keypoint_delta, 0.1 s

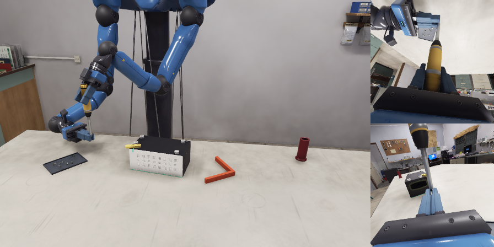R -394 510 1036, 85 1 -53, -53 0 -85, 5. L -400 339 1016, -41 78 -47, 75 0 -66, 34. Base. Camera 609, 1 39 92, 100 -1 0

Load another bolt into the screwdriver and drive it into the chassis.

R500500500503500504498500496 L501497500492501506507501493 B500500500
